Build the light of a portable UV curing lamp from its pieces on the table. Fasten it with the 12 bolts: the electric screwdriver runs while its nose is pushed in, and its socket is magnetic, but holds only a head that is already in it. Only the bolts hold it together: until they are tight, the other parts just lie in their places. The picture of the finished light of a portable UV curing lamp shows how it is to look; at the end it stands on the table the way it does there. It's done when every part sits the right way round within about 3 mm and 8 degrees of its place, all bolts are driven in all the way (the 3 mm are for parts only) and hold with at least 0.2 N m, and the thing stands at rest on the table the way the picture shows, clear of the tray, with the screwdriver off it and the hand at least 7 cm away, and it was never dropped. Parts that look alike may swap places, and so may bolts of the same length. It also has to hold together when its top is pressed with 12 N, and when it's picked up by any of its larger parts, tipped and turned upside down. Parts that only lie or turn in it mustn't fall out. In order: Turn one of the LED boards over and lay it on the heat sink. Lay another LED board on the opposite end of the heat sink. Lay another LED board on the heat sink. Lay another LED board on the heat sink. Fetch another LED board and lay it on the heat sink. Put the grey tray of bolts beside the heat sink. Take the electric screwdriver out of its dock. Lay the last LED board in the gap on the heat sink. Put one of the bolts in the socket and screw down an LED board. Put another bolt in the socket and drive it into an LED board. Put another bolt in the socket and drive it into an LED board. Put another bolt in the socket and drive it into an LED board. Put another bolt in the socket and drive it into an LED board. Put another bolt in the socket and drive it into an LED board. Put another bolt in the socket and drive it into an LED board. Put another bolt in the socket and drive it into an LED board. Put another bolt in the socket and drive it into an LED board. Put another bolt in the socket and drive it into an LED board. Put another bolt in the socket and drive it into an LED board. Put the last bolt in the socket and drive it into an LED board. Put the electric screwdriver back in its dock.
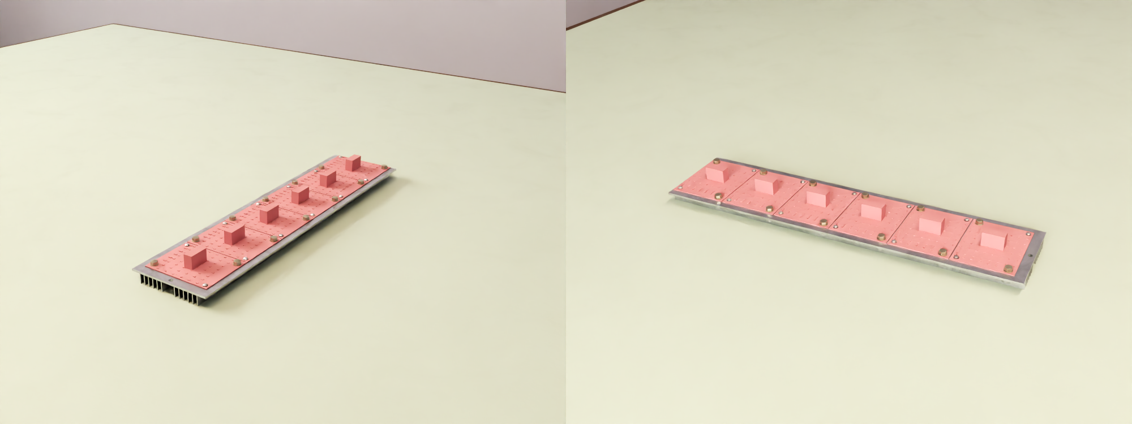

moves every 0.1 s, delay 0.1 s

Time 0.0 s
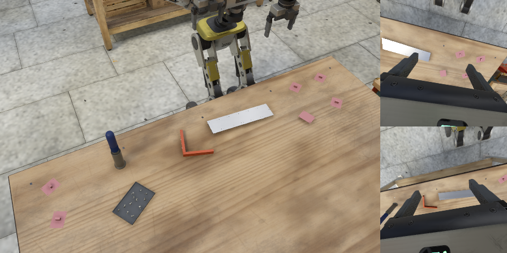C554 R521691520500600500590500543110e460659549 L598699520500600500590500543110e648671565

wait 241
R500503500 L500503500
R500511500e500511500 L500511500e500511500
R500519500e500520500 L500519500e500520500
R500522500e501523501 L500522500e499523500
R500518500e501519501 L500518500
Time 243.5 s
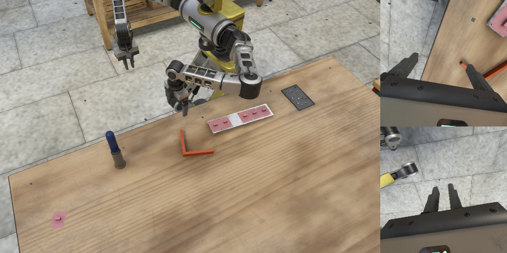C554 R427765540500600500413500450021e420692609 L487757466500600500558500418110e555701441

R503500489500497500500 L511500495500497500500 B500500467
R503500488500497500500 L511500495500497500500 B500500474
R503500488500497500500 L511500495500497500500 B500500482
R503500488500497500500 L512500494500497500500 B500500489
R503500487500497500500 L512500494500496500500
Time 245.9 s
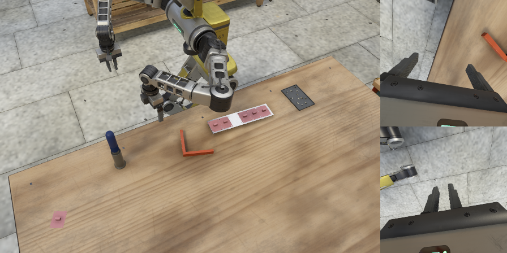C554 R404765534500600500411500454021e404692604 L460757457499600500554500416110e526703427

L499500500 B558500492
L500500499 B552500493
R501499499 L502500499 B542500494
B531500496
R502499498 L503500500 B518500498
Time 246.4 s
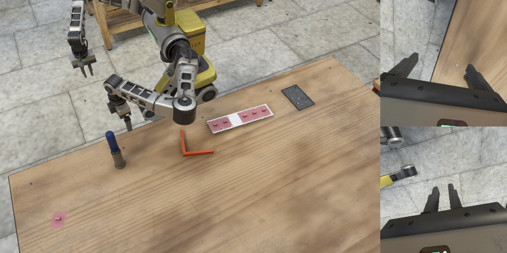C554 R376765524500600500410500457021e378692594 L430757445500600500552500414110e495703414

R502499498500499500500 L504499500500499500500 B506500501
R502500496 L505499498 B499500507
R502500493500498500500 L508499497500498500500 B498500515
R503500488500497500500 L511500494500497500500 B500500525
R503500485500496500500 L513501493500496500500 B501500534
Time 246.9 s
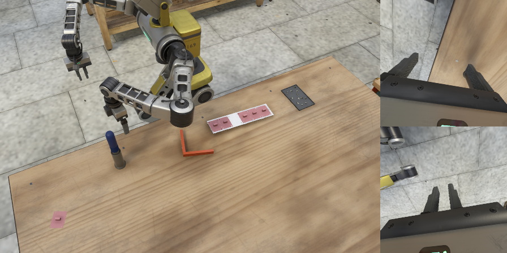C554 R373765518500600500411500454021e373693588 L430757442500600500555500416110e496703413

R504499484500496500500 L514500494500496500500 B501500543
R505500486500496500500 L515500495500496500500 B501500551
R506500487500496500500 L514500495500496500500 B500500558
R506500488500496500500 L513500496500497500500 B500500564
R506500489500497500500 L512500498500497500500 B500500570
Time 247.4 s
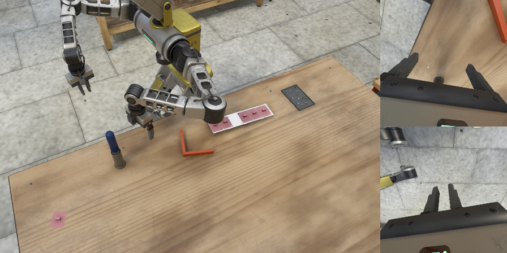C554 R382765493501600500425501434021e368693561 L456757432500600500573500432110e527706419

R505500490500498500500 L511500499500497500500 B500500574
R505500492499498500500 L510500499500498500500 B500500578
R505499495499498500500 L508500500500498500500 B500500580
R504500496500498501500 L506500500 B500500581
R503500497 L503500501 B500500582
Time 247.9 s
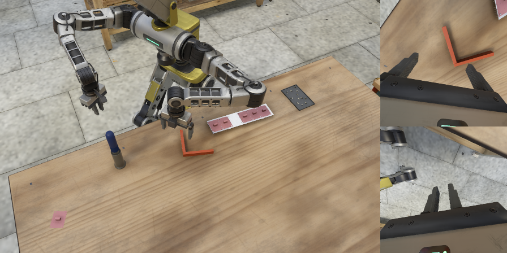C554 R403765463501600500451500413021e370694525 L493757430499600500591501459110e564707441

L502500501500499500500 B500500581
L500500500 B500500579
R498500501 L498500499 B500500576
R496500502500501499500 L496500499500501499500 B500500572
R494500503 L495500498500502500500 B500500567
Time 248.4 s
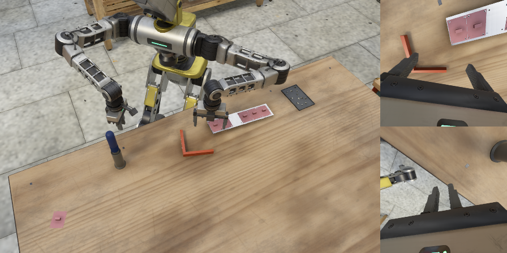C554 R431765443499600500480500402021e381694492 L526757439499600500599501490110e591708471

R493500503500502500500 L493500497500502500500 B500500561
R492500503499503500500 L492500495500503500500 B500500555
R490500503499503500500 L490500494500503500500 B500500547
R488500504500503500500 L489500493500503500500 B500500539
R486500504500504500500 L488500492500503500500 B500500530
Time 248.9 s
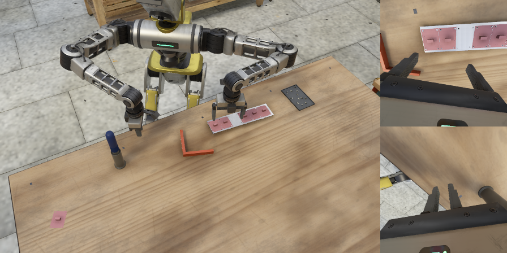C554 R450765436500600500498500400021e390694473 L544757449500600500600500507110e602706492

R485500504500504500500 L488500491500504500500 B500500521
R485500504500504500500 L487500491500504500500 B500500511
R485500504501504500500e488496507 L487500491500504500500
R486500504500504500500 L488500492500504500500
R490500503 L491500494500503500500
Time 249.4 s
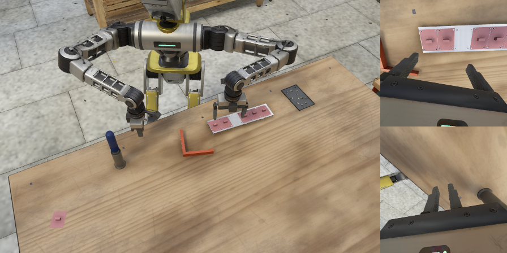C554 R449765436500600500497500400021e389693471 L544757449500600500600500507110e602704492

R495500502500501500500
L499500499
hold
hold
hold
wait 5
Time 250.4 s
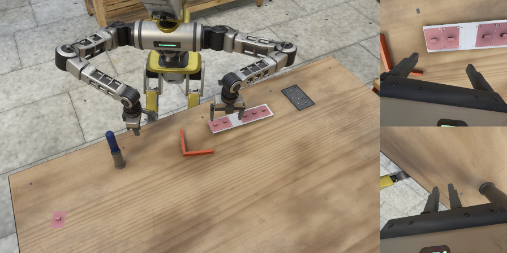C554 R447765437500600500495500400021e386692472 L541758447500600500600500505110e600704490

hold
R500499500500501500505
R500494499500503500500
R499486498500507500500
R499476498500513500500
R499467498500518500504
R499459497500522500500
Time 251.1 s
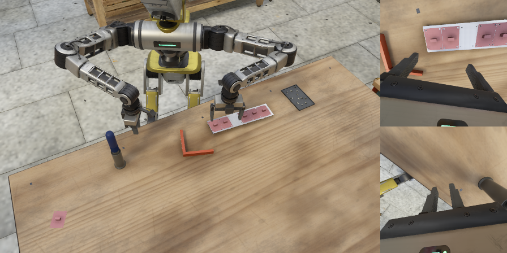C554 R446759436500600500484500401026e386690473 L541757447500600500600500505110e600704490

R499454497500525500504
R499451497500526500500
R498451497500526500505e506474510
R498451497501526500500
R497453497501527500504
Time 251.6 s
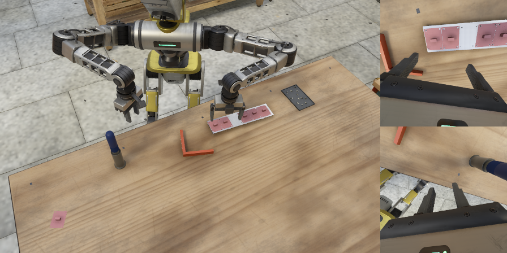C554 R446735435500600499442500419039e387678478 L541758447500600500600500505110e600704490

R494458492500527500500
R491466485500526501504
R486476476500526501500
R483486469500526500504
R480495462500526500500
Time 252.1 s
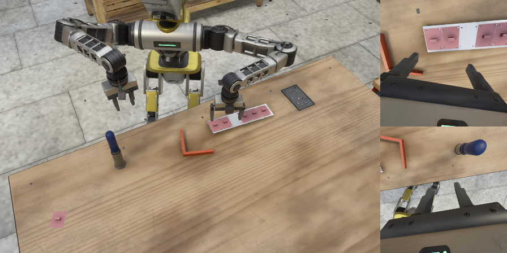C554 R441714428500600500410500457047e392670480 L541757448500600500600500505110e600704490

R479502459500525500503
R481506462500523501500
R484506469499519501500
R489506479499513500500
R493505487499508500500
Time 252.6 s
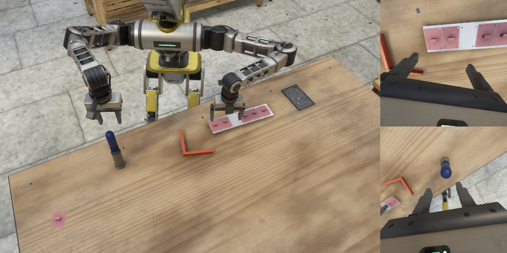C554 R431714409500600501400500500054e402674473 L541758447500600500600500505110e600704490

R496503494499504501500
R499501498500501501504
R500500500500500500500
hold
R500500500
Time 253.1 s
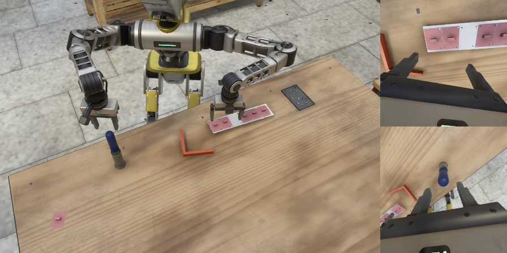C554 R429715406500600500400500508058e404675471 L541757447500600500600500505110e600704490

hold
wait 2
R500500500500500500503
hold
R500500500500500500494
hold
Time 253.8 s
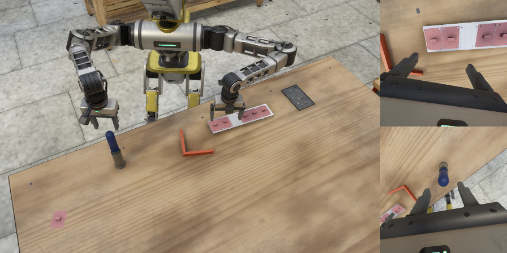C554 R429715406500600500400500508061e403675471 L541757447500600500600500505110e600704490

hold
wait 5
R500502500
R500505500
R500510500
R500515500
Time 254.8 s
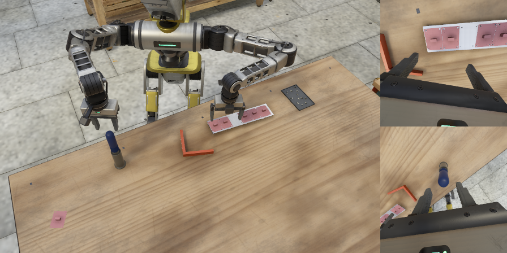C554 R429717406500600500400500507055e403676471 L541757447500600500600500505110e600704490

R499519500
R500523499e494504500
R501524499
R501523500
R500523500
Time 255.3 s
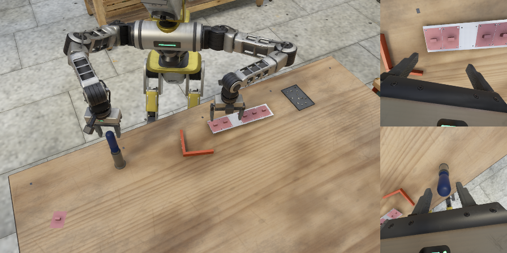C554 R429728405500600500400500507055e400678471 L541757447500600500600500505110e600704490

R500522500
R500521500
R500518501
R500514501
R500509500
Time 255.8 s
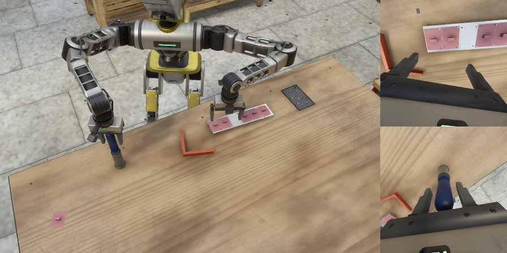C554 R429739406500600500400500508055e397682470 L541758447500600500600500505110e600704490

R500505500
hold
hold
R500499500500500500460
R500499500500500500460
R500500500500500500460
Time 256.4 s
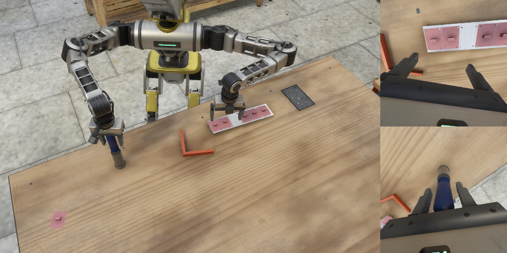C554 R429741406500600500400500508055e396683470 L541757447500600500600500505110e600704490

R501500500500500500468
hold
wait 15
R501498500
R501494500
R501487501
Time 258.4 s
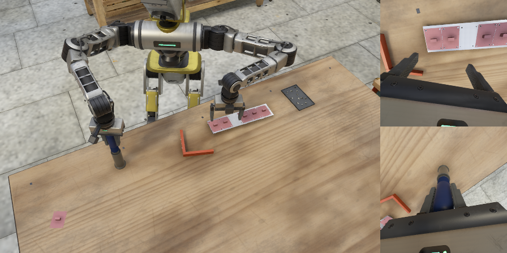C554 R429741406499600500400499508032e397683470 L541757447500600500600500505110e600704490

R500478501
R499471500
R499466500
R499463500
R500462500
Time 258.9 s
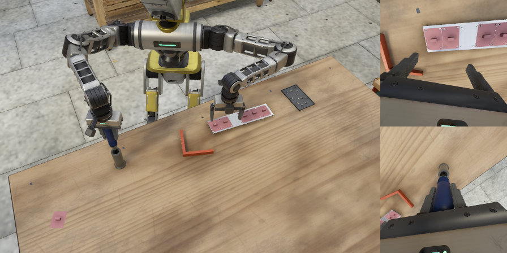C554 R429729406500600500400500508032e399679471 L541758447500600500600500505110e600704490

R500463501
R499466504
R497470511
R493477520
R490485529e474485521
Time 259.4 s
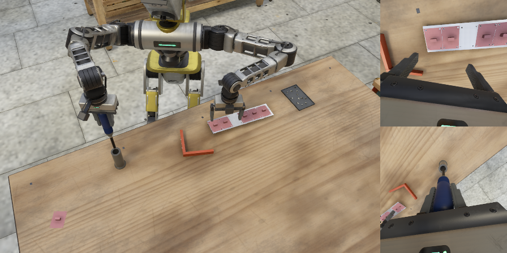C554 R429711408500600500400500508032e403673473 L541758447500600500600500505110e600704490

R487492537
R486496543
R486499546
R487499544
R488498539
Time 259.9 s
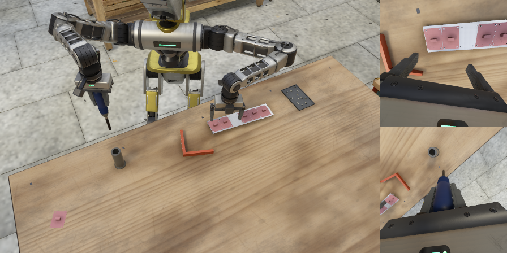C554 R422707428500600499400500508032e384668488 L541758447499600500600501505110e600704490

R490498532e480500523
R493499522
R496499513
hold
R500499501
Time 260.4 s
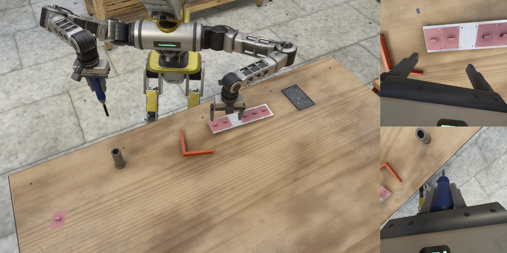C554 R418706443500600500400500508032e374668498 L541757447500600500600500505110e600704490

hold
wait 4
R500499501 L499500500 B500500497
R497499502500501500500 L497500498500501500500 B500500490
R492499505500502500500 L493500495500502500500 B500500480
R488499508500503500500 L489500493500503500500 B500500470
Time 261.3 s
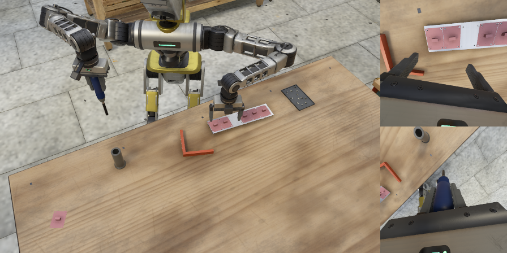C554 R416706445500600500400500509032e373668500 L540758446500600500600501503110e599704487

R487499510500504500500 L486500493500504500500 B500500462
R487499510500504500500 L486500493500504500500 B500500454
R488500510500504500500 L486500494500504500500 B500500446
R489499511500504500500 L486500495500504500500 B500500439
R490499511500503500500 L487500496500504500500 B500500433
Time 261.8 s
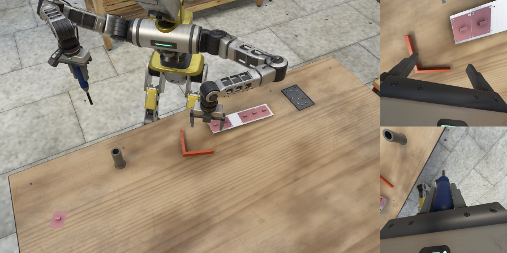C554 R396706461500600500405500531032e364671523 L517758436500600500598500481110e584703464

R492499510500503500500 L489499497500503500500 B500500428
R494499509500503500500 L490499498499502500500 B500500424
R495498507500502500500 L492500499499502500500 B500500421
R497499506500501500500 L493500499500502501500 B500500419
R498499505500501500500 L495500500 B500500418
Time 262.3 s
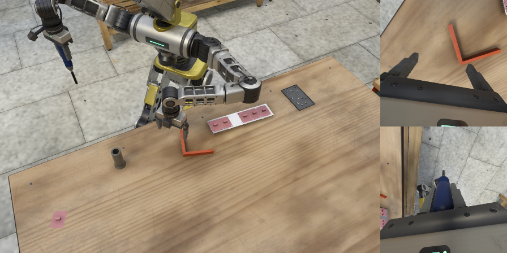C554 R375706493500600500420500560032e362673561 L481758430500600500587500450110e553702436

L497500501500501500500 B500500419
L500500500 B500500420
R501499498 L502500499 B500500423
R501499496 L504500499500499500500 B500500427
R501499494501499500500 L506500499500498500500 B500500432
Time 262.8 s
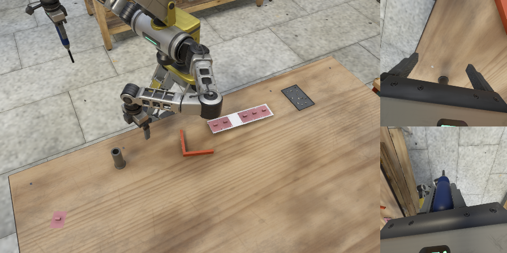C554 R365706528500600500442500582032e373674596 L446758435500600500567500425110e516702419

R501499492500498500500 L507500498500498500500 B500500438
R501499490500497500500 L509500496500497500500 B500500445
R500499489500497500500 L510500495500497501500 B500500452
R500499487500497500500 L511500494500497501500 B500500460
R500499486500497500500e499493489 L512500494500497500500 B500500468
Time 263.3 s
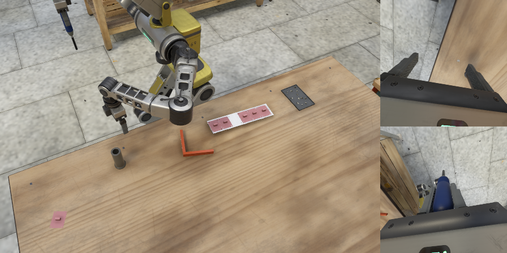C554 R364706550500600500459500591032e387672615 L427758444500600500552501415110e493703414

R500499485500496500500 L513500493500496500500 B500500478
R499498484500496500500 L514500492500496500500 B500500487
R499499482500496500500 L515500491500496500500
R500499484500496501500 L514500493500496500500
R500499488500497501500 L510500495500497500500
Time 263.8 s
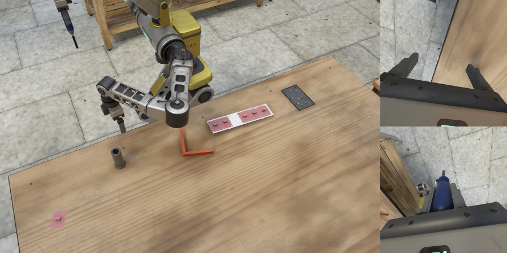C554 R364706550500600500459500591032e390669615 L426758444499600500552501414110e492704412

R500498494500498500500 L505500497
R500499497 L502500499
R500499499
hold
hold
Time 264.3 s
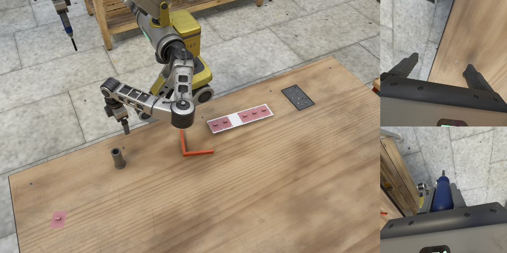C554 R364706547500600500456500590032e389668612 L429758442499600500554501416110e496705412

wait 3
B501500500
B507500500
B520500499
R499500500 B534500498
R498500500 L497501500 B547500497
R499500501 B555500497
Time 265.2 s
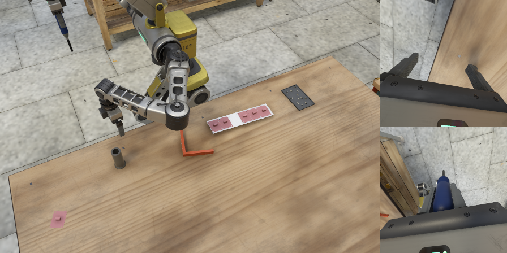C554 R357706544500600500456500590032e383668609 L422757439499600500554501416110e488705409

B560500497
B561500497
B558500497
B552500497
B542500498
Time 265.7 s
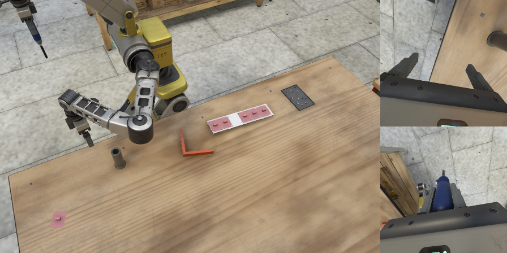C554 R329707532500600500458500591032e355669597 L392758426499600500553501415110e458704395

R501498500 B530500499
B516500499
L502499500
R501498500
R501498499 L502500500
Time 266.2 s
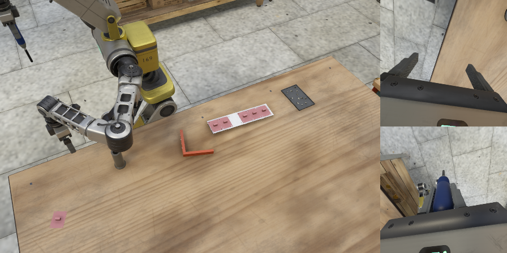C554 R316706526500600500458500591032e343669591 L379758420500600501552501415110e444704389

hold
hold
hold
hold
hold
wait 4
